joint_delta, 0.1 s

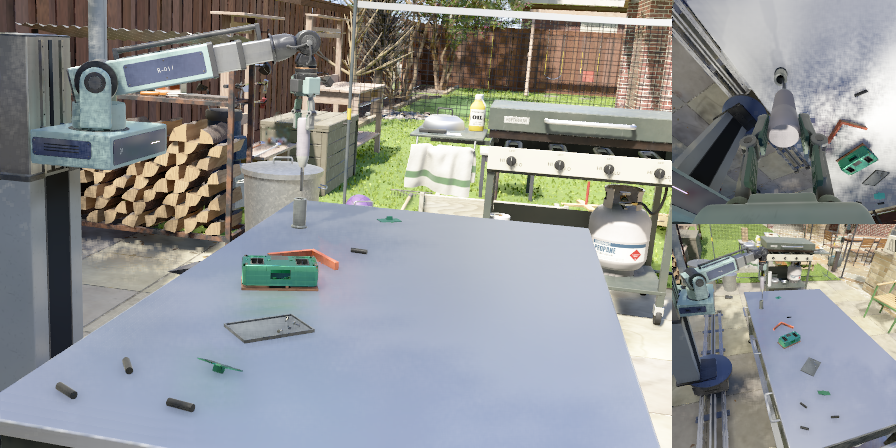R joints -22 103 61 61 -1 -104 142, 572 213 307, 0 -1 -100, 87 -49 1, 37. Torso joints 675. Base. Camera 1145 -2028 555, -20 95 -23, 98 21 5

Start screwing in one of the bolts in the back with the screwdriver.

R547509500500500491421464 B500500500
